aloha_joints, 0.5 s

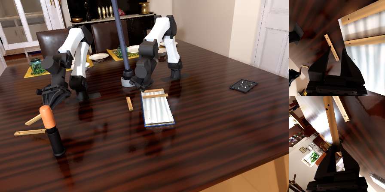R joints -31 -40 154 15 81 -77, 296 -463 98, 73 -27 -63, -43 53 -73, 18. L joints 46 30 82 68 62 -3, 251 -10 73, -33 -32 -89, 68 57 -46, 35. Camera 1188 -324 542, -84 29 -46, 36 93 -7
[0.807, 0.516, 1.437, 1.189, 1.090, -0.060, 0.46, -0.549, -0.694, 2.684, 0.266, 1.414, -1.343, 0.24]

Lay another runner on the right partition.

[0.729, 0.623, 1.315, 1.210, 0.847, 0.380, 0.46, -0.364, -0.851, 2.778, 0.031, 1.157, -0.965, 0.10]
